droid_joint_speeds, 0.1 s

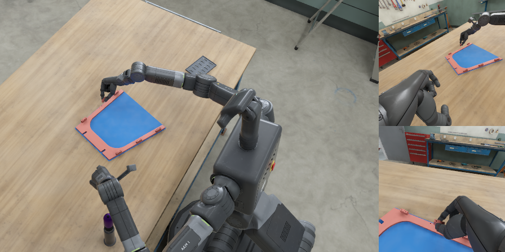R joints 76 22 -55 56 59 -51 43, 749 -129 56, 8 50 -86, 99 -15 0, 0, tips 16 37 125, 16 54 126, 7 45 63, -10 43 56, -22 42 51. L joints 64 79 -37 116 99 -69 22, 446 288 192, -11 -33 -94, -94 33 0, 29, tips 16 -16 107, 16 -77 107, 6 -44 74, -10 -40 66, -22 -39 59. Torso joints 186. Base. Camera 0 929 1631, 17 -57 -80, -89 -44 12

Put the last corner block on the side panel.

[0.01, -0.05, 0.01, -0.12, 0.02, 0.01, -0.03, 1.00, 0.000, 0.000, 0.000, 0.000, 0.000, 0.000, 0.000, 0.000, 0.000, 0.000, 0.000, 0.000, 0.000, 0.000, 0.000, 0.00, 0.00, 0.00, 0.00, 0.00, 0.00, 0.00, 0.69, 0.000, 0.000, 0.000, 0.000, 0.000, 0.000, 0.000, 0.000, 0.000, 0.000, 0.000, 0.000, 0.000, 0.000, 0.000, 0.000, 0.000, 0.000, 0.00]
